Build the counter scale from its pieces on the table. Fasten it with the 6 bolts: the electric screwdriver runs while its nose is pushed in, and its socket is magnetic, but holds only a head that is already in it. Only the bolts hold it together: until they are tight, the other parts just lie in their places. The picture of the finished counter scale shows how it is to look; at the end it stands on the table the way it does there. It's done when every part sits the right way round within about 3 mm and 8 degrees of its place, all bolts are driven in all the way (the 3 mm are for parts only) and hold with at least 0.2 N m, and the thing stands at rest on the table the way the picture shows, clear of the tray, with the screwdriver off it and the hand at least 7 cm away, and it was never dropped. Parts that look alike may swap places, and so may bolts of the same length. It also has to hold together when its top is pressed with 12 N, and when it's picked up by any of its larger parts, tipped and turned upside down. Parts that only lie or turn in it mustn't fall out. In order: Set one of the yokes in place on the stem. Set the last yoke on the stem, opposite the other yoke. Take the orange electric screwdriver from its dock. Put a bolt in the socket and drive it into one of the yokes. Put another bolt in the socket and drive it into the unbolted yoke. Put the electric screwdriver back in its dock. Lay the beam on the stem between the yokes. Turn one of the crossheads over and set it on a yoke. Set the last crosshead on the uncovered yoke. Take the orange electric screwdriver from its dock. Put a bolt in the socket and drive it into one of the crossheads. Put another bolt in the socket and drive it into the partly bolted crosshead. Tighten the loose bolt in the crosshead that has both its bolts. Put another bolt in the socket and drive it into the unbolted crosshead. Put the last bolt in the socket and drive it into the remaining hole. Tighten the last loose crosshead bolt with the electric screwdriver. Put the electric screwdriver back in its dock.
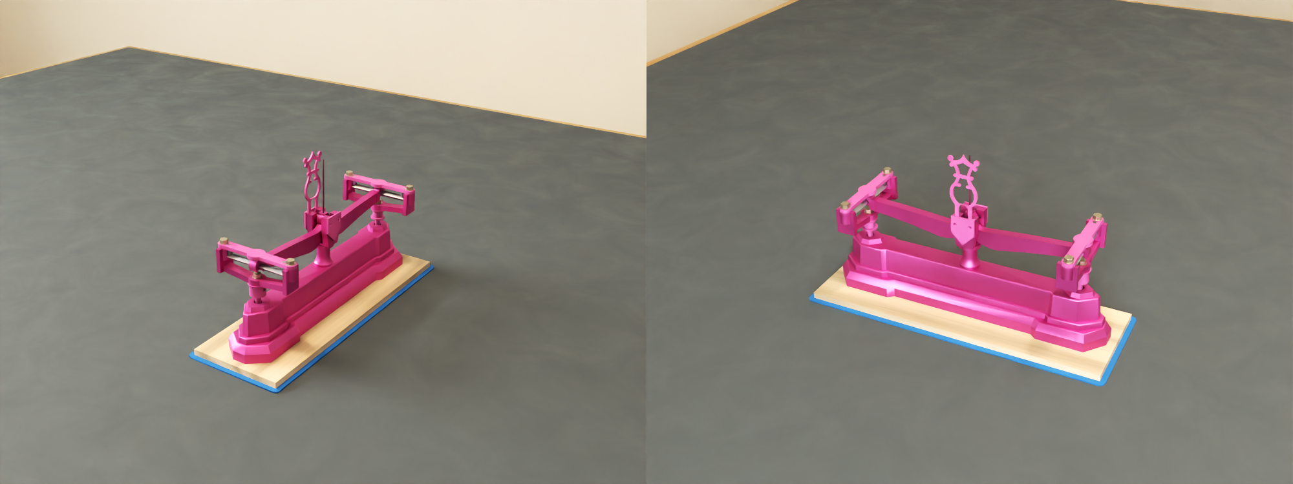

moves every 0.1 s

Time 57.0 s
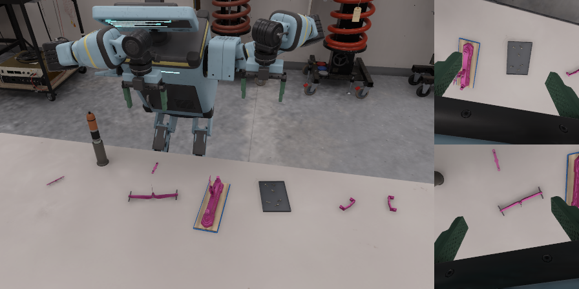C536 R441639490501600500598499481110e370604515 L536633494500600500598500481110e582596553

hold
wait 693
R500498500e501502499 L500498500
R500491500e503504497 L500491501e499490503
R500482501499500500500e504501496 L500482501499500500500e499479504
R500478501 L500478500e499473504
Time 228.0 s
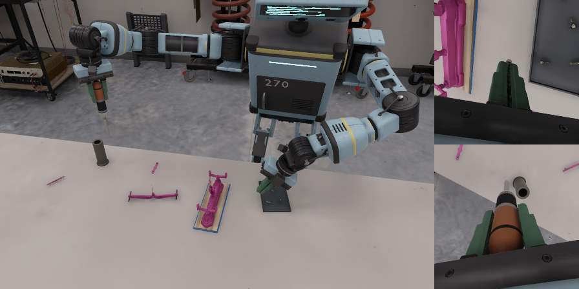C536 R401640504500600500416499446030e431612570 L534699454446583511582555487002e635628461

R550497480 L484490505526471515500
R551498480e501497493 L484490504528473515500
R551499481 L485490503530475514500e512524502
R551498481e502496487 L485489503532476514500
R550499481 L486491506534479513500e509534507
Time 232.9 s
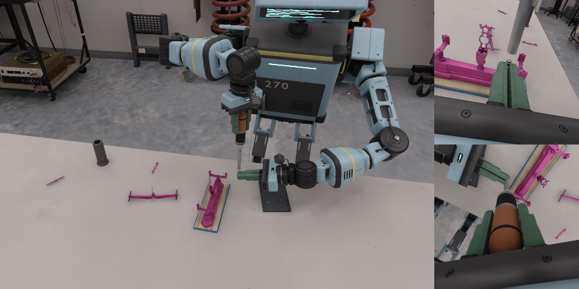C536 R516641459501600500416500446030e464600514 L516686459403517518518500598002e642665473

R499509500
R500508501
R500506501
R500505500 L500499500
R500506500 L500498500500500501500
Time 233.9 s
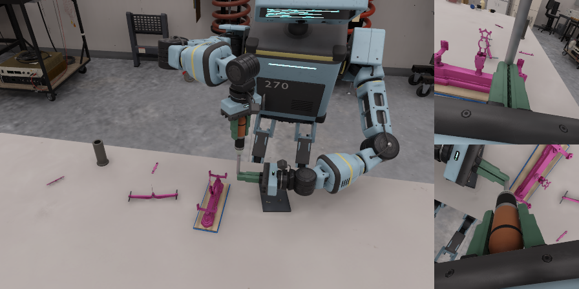C536 R516646459500600500416500446030e463602514 L516686459402502519519500598001e639676481

L499498500501499504500
L499497500
R500502500
R500500500
R500498500
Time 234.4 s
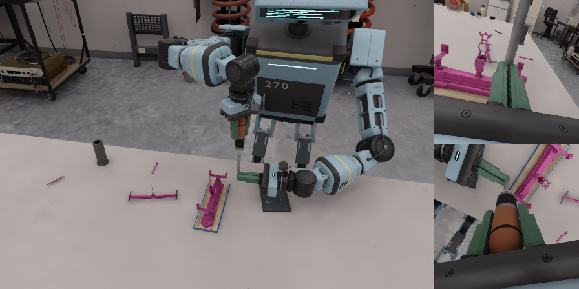C536 R516646459501600500416501446030e463602514 L515686459402499518518499598002e638679484

R500498500
hold
hold
hold
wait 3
L500500500500500500514
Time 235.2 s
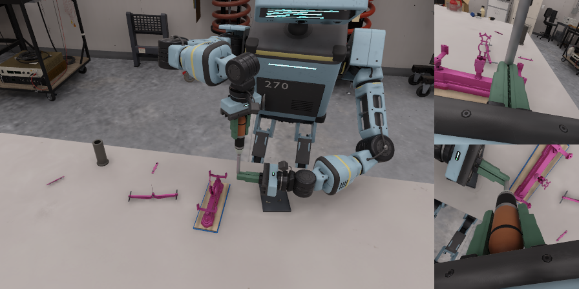C536 R516645459501600500416501446030e463602514 L515686459402499518518499598001e638679484

L500500500500500500513
hold
hold
hold
hold
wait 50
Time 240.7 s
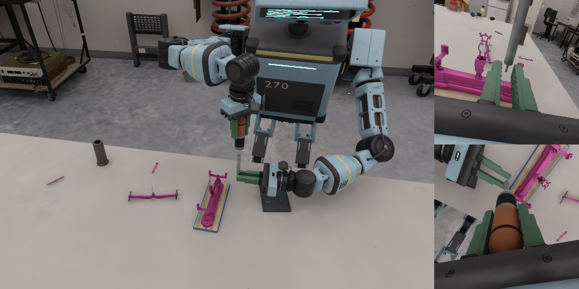C536 R516645459501600500416500446030e463602514 L515686459402499518518499598014e638679484

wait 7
R500498500 L501500500
R500497500 L504500500
R499494499 L508500499499500500500
R496491496 L512501498497500499500
R492489491 L515502497493501497500
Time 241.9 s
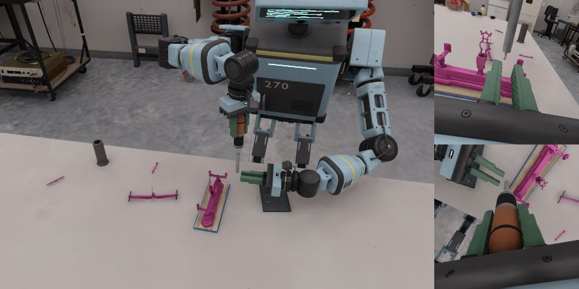C536 R515643457501600500416501446030e463601514 L519686458402501518518502598014e641678484

R486488484 L517504497486501495500
R478490477 L516506498477502492500
R472494470 L514508500470504488500e518471480
R469502467499500500500 L512508499465507486500
R469511468 L512510499463510485500
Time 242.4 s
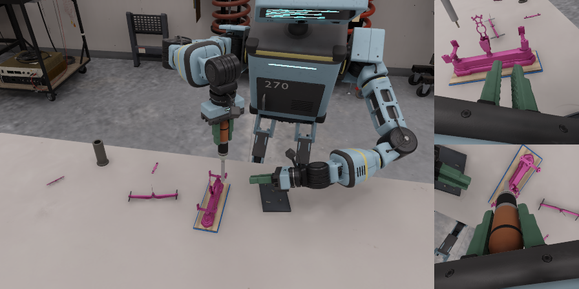C536 R501641443501600500416501446030e466601511 L527690458406529518530546583014e650667476

R472519471 L512510499463513485495
R477526475 L512509499464515484500e500459479
R483527481 L513509499465518484500
R488524488 L513509498467520484500
R493517492 L513509499468523484500e489469488
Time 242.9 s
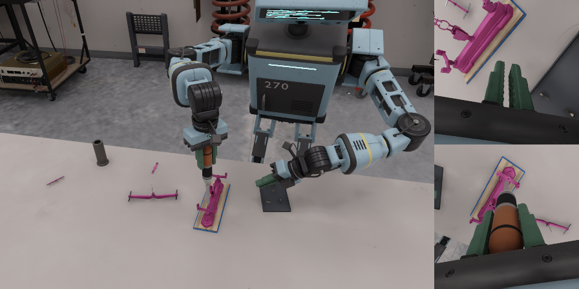C536 R491654432501600499416500446030e470608507 L534695457425565514566571526008e650648466

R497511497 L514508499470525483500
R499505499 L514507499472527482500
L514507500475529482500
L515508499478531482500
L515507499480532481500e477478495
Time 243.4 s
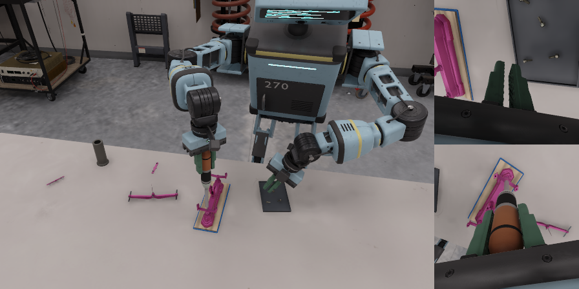C536 R490656432501600499416500446030e471610507 L542700456457590509578542454008e641635462

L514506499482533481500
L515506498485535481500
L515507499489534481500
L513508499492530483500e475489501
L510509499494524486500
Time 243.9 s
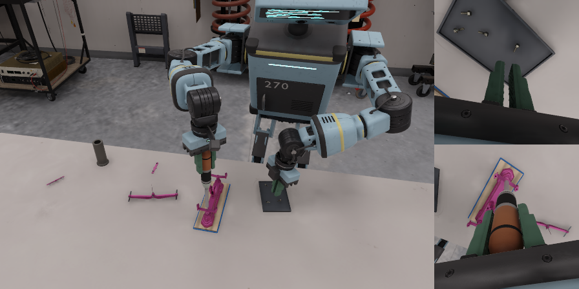C536 R490656432501600499416500446030e471609507 L549703455492600502543505410008e628626461

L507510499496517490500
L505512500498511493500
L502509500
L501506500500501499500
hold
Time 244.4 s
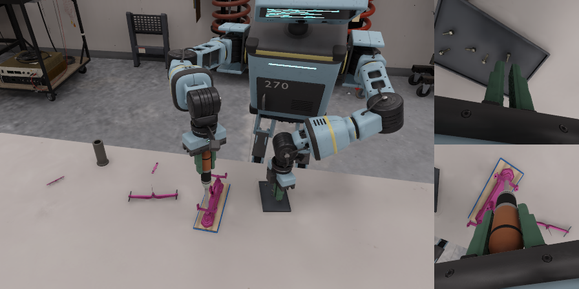C536 R490656432501600499416500446030e471609507 L551708455501600500530499405008e623627462

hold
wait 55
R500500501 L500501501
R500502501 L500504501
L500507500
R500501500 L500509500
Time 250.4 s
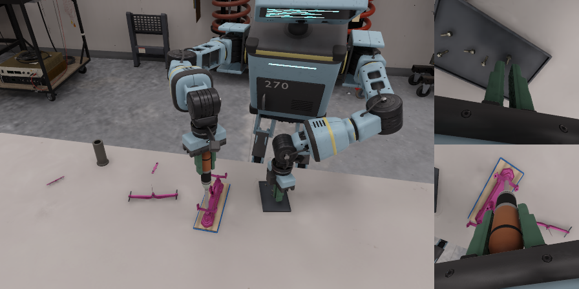C536 R490657432501600499416500446030e470610507 L551710455501600500531499405008e623628462

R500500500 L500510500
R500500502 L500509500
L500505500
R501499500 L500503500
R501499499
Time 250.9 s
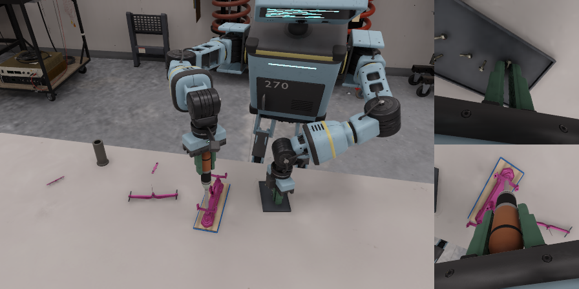C536 R490657432501600499416500446030e470610507 L551713455501600500531499405008e622631462

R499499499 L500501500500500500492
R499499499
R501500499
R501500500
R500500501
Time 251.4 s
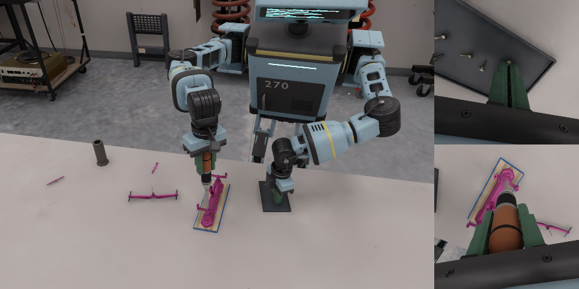C536 R490657432500600499416500446030e470610507 L551713455501600500531499405002e622631462

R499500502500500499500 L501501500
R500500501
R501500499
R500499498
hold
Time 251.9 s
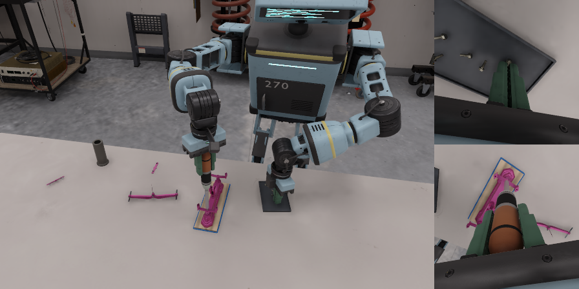C536 R490658432501600499416501446030e470610507 L551713455501600500531499405002e622631462

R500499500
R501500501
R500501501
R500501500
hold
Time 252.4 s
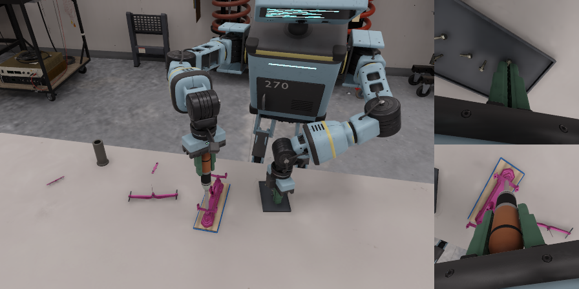C536 R490658432501600499416501446030e470611507 L551713455501600499531499405002e622631462

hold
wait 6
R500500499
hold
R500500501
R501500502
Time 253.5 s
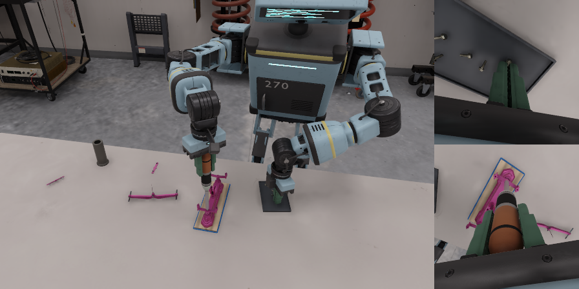C536 R490659432501600499416501446030e470611507 L551713455501600500531499405002e622631462

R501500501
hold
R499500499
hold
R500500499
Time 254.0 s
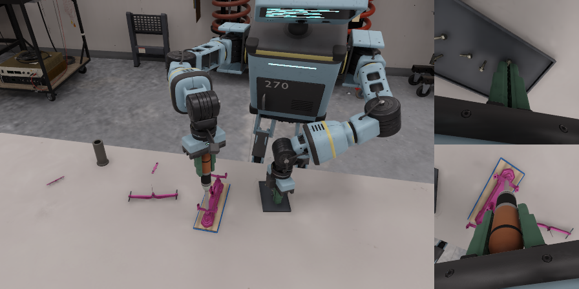C536 R490659432501600499416501446030e470611507 L551713455501600499531499405002e622631462

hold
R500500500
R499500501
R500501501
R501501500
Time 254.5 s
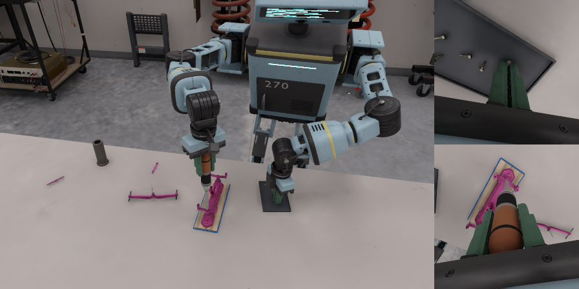C536 R490659432501600499416500446030e469611507 L551713455501600499531499405002e623631462

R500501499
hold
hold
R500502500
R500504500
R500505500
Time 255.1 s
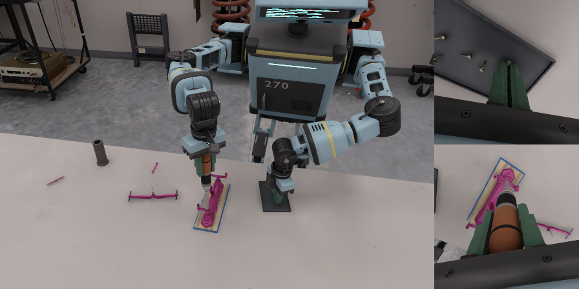C536 R490659432501600499416500446030e470611507 L551713455501600499531499405002e622631462

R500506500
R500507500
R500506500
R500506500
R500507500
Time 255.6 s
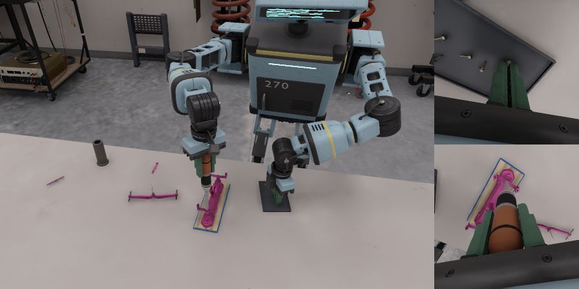C536 R490660432501600499416500446030e470611507 L551713455501600499531499405002e623631462

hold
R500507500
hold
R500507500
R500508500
